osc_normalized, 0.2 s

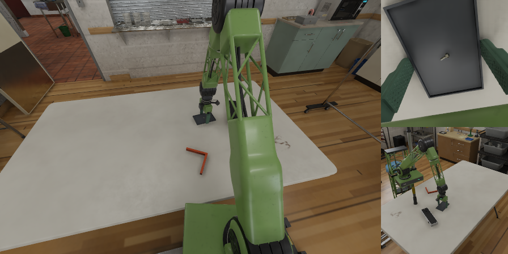R 779 122 16, 0 1 -100, -93 -36 -1, 96. Base. Head 2 48. Camera 19 197 747, 67 2 -74, 3 -100 0

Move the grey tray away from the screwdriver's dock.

[0.002, 0.002, -0.020, 0.000, 0.000, 0.000, -0.69, 0.000, 0.000, 0.000, 0.000, 0.000]
